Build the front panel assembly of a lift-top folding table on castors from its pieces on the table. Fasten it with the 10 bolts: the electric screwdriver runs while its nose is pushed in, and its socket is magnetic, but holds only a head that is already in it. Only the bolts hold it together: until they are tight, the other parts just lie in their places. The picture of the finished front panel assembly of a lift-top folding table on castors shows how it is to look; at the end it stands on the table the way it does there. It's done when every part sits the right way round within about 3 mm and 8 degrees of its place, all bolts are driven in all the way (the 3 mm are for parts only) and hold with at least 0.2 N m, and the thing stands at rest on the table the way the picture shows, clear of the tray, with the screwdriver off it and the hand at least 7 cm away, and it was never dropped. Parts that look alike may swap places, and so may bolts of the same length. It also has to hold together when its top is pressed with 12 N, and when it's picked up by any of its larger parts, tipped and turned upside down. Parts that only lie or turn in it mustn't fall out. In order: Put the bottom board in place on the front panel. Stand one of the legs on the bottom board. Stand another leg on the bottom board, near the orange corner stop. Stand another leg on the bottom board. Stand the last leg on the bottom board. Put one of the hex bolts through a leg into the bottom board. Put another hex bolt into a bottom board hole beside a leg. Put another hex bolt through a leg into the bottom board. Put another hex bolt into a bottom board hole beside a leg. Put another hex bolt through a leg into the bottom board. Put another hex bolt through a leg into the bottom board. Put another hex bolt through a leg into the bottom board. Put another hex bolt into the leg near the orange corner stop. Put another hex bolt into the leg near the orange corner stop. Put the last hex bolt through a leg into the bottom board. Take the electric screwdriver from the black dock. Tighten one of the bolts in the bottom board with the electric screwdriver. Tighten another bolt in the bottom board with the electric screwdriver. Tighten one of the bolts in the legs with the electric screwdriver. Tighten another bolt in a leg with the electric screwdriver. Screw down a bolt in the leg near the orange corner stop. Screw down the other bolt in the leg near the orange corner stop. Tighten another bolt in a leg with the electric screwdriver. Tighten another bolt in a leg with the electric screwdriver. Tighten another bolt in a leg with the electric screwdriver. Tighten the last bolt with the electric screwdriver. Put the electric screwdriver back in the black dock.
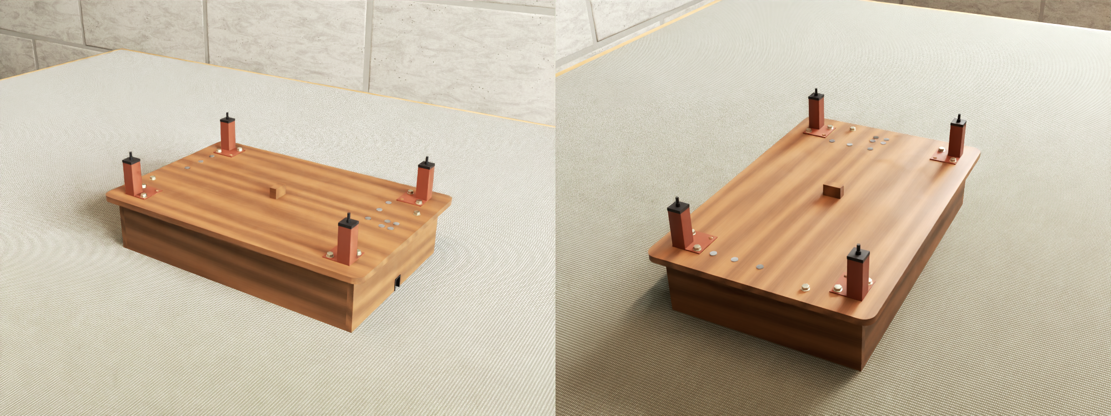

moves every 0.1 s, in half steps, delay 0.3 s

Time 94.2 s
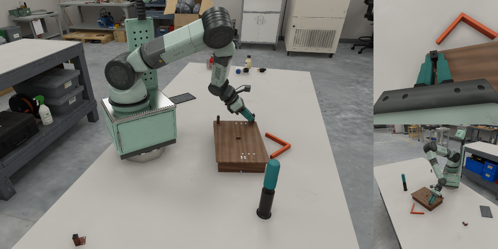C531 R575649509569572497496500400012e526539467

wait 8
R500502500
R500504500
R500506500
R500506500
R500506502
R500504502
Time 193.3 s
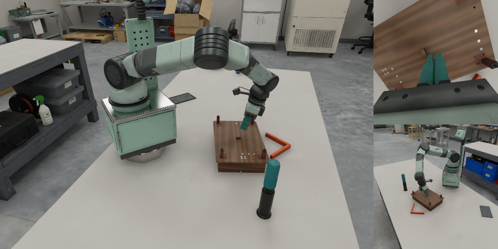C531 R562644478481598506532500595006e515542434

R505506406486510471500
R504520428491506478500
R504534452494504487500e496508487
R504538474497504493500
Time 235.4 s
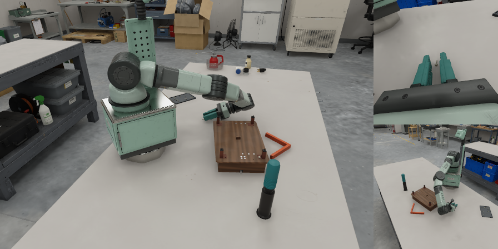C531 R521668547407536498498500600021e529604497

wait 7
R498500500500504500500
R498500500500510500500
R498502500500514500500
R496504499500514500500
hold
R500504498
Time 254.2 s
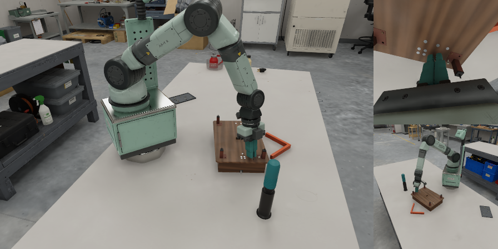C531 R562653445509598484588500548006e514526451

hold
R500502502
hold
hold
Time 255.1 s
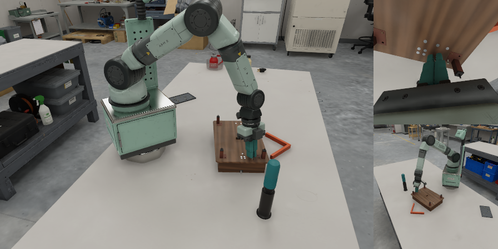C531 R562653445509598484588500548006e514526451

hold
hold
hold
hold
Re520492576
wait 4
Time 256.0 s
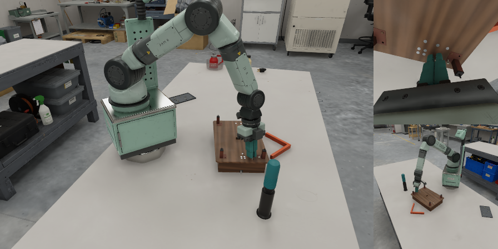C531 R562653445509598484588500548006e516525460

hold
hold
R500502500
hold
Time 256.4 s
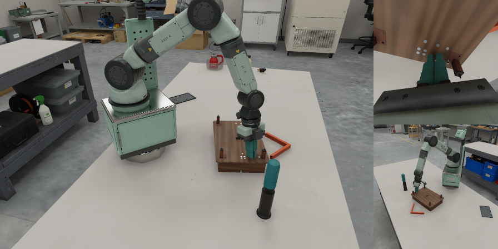C531 R562653445509598484588500547006e516525461

R502502500
hold
R504504501
hold
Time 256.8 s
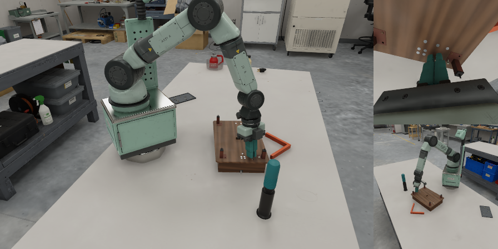C531 R562653445509598484588500547006e516525460

R504502501
hold
R500502502
R498502502
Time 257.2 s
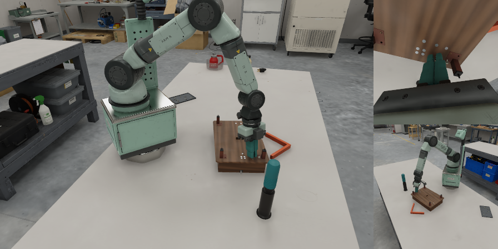C531 R562654445509598484588500548006e517525460

hold
R496502501
R498502500
R498502500
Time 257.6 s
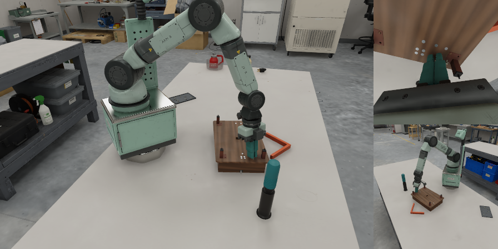C531 R562654445509598484588500547006e517526460

R500504498
hold
R502502498
R502502500
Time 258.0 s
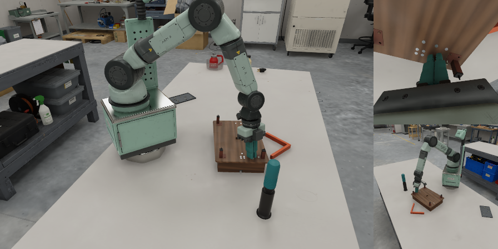C531 R562655445509598484588500548006e517526460

hold
R500504502
hold
R500504500
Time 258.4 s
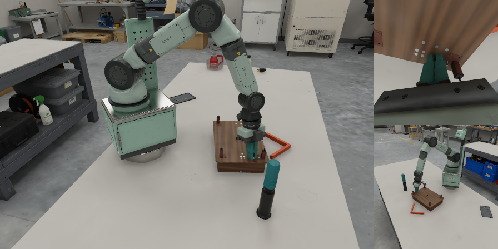C531 R562655445509598484588500547006e517526460

hold
hold
hold
hold
hold
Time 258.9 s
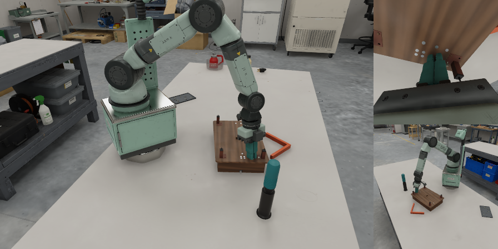C531 R562655445509598484588500547006e517526460

hold
Re511502546
hold
hold
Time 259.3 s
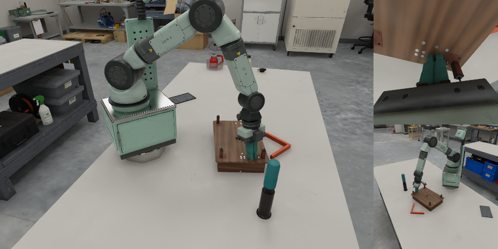C531 R562655445509598484588500547006e517526460

R500504500
hold
hold
R500502500
R500500500500500500515
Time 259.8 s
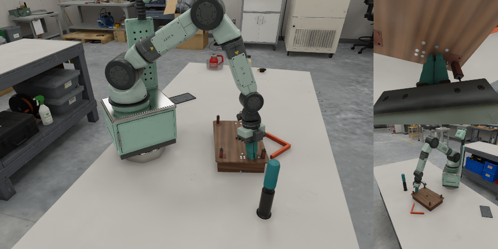C531 R562655445509598484588500547006e519526466

R500500500500500500510
hold
R500500500
hold
R500488502
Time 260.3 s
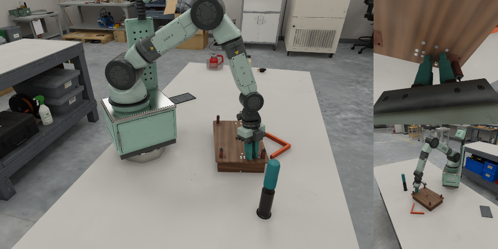C531 R562655445509598484588500547016e519526466

R498474502
R497468506
R497470508
R497480506
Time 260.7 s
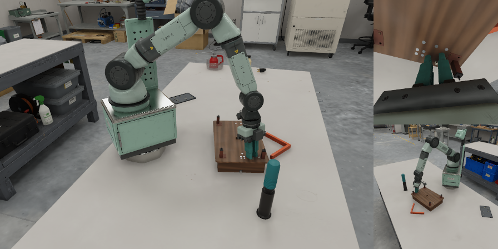C531 R562653445509598484588500547016e517524466

hold
hold
hold
hold
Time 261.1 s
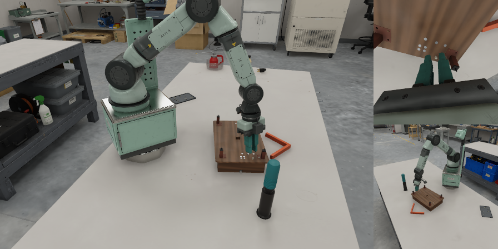C531 R561648447509598484588500547016e515521467

hold
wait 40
R502494502
R500480512500498500500
R499472530502496500500
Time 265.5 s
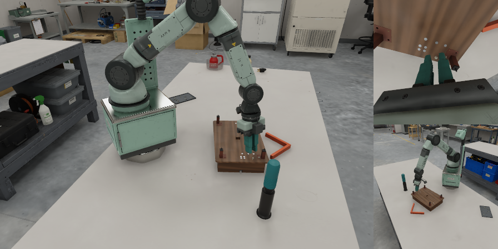C531 R561648446509598484588500547016e515521467

R499478557502490500500
R499490581502486502500
R495502594502484502500
R494506584502486500500e500498536
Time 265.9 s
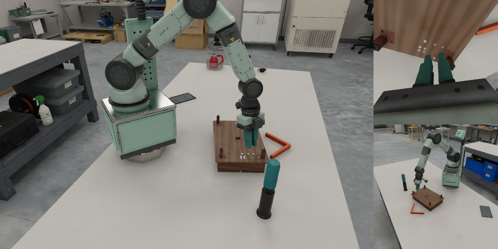C531 R561644453509598485586499551016e512517471

R497504546e500500498
Re501502468
Re501502458
Re499504453
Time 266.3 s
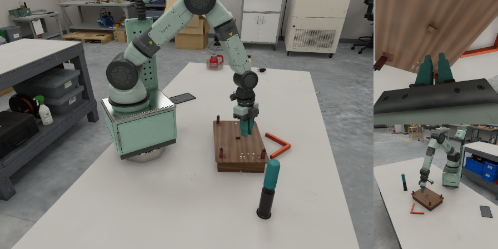C531 R560644470510599487581500559016e512517477

Re500506451
Re500510447
Re499512445
Re499516443
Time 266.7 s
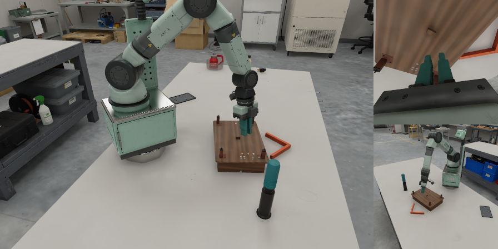C531 R560644470510599487581500558016e512517468

Re498520439
Re498524437
Re498530437
Re497538433
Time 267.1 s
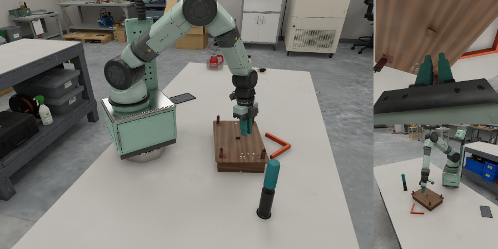C531 R560644470510599487581500558016e511521455

R500502500500500502503e497544431
R494504527502496502500e504538460
R486506571502490500495
R480508598502484500500e529508543
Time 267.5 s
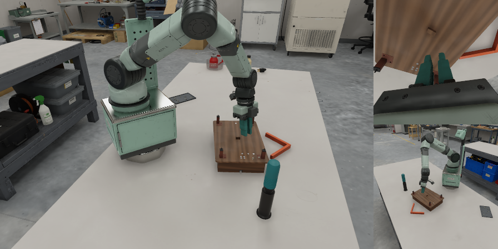C531 R560644470509599487581500558019e511529440

R477508604502484502500
R473510603502486502500
R473510605502486502500e529512559
R471508601502486502500
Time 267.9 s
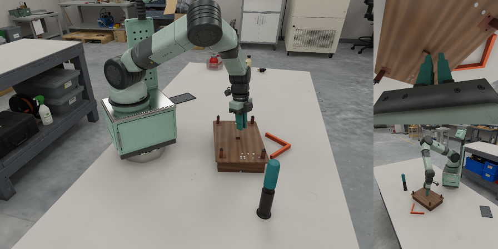C531 R557646485510599489576500565014e514531444

R471508601504486503500
R468508598504486503500e523516560
R464508597502486502500
R460508599502486502500e518518566
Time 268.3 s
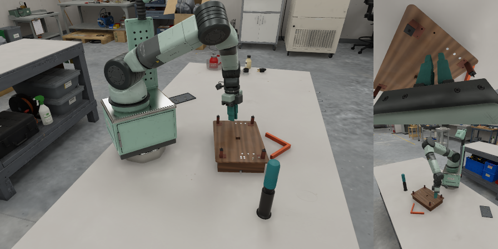C531 R550648511509599492568500574014e522534460

R458508596502486502500
R454510594502484502500
R449508589502484502500e507520566
R441508590504484503500
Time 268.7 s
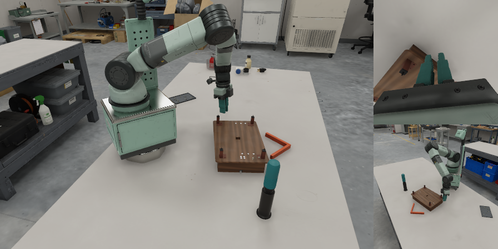C531 R543649530508599494560500580014e525537471

R439508585504486503500
R434508582502486502500e497518570
R426510579502484502500
R425510575502484502500
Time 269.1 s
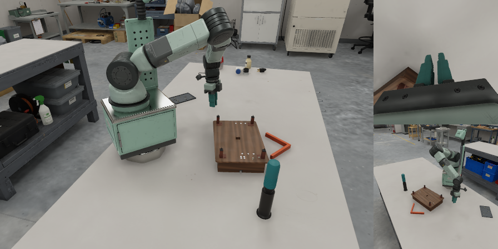C531 R530651553507600496549500587014e527542491

R425510575502484502500e486522571
R427510573502484502500
R427510573502484502500
R427510577502484502500e476528573
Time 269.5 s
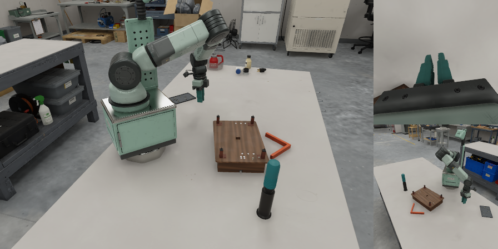C531 R515653568506600497540500592014e525545503

R435510578502484502500
R438510581501484504500
R440508583501484504500e464536569
R446510584502484502500
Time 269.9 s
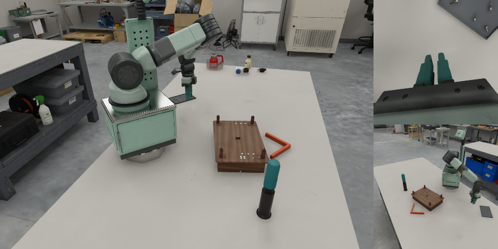C531 R498656587504600499526500596014e519552524

R457512578500486502500
R464516569502488502500e466542549
R473520554502492502500e480554533
R482522536502494500500e491554519
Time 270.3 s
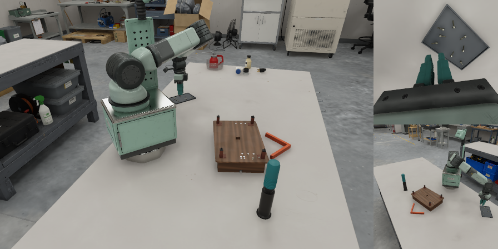C531 R486658605501600499515501599014e511560539

R491520519
R498516510500498500500e500528502
R501508504
R500504502e505516497
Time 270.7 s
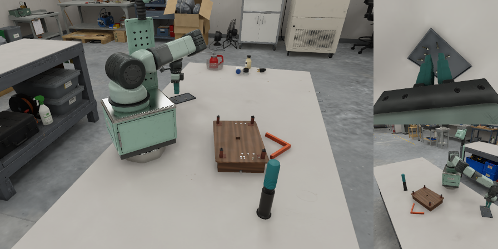C531 R482663614500600500510500599014e507570544

R500502502
hold
hold
hold
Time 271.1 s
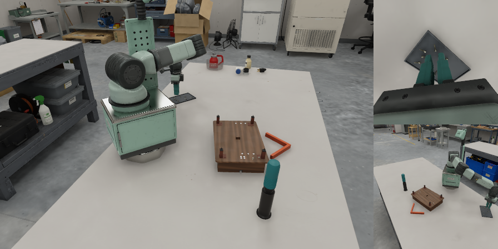C531 R482664615500600499510500600014e508574544

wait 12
R500508502
R500520502e500522502
R500526502
R502524502e500532498
R502520500
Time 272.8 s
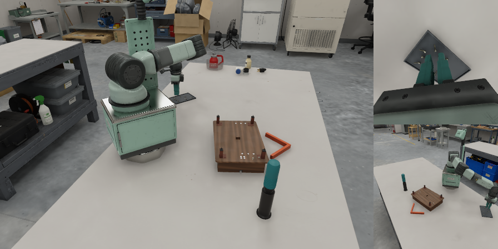C531 R482665615500600500510500600014e508576544

R502516500
R500508500
hold
hold
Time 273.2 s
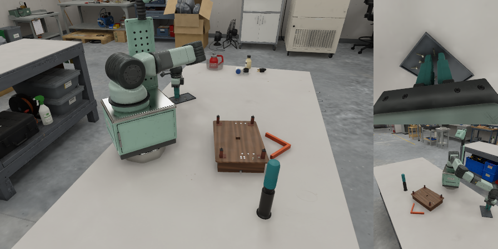C531 R482670615500600499510501600014e508581544

R500500500500500500487
hold
hold
hold
hold
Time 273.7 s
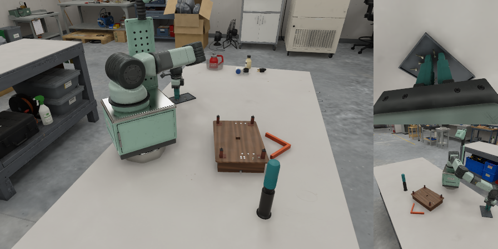C531 R482671615500600500510500600014e508581544

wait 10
R500492500
R500476498
R508460487
R523454469500498500500e532468467
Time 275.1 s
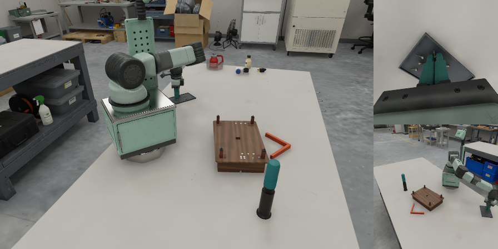C531 R482671615500600499510501600006e508581544

R535464447
R546482427500496500500
R554498416e555484424
R555504414498496502500
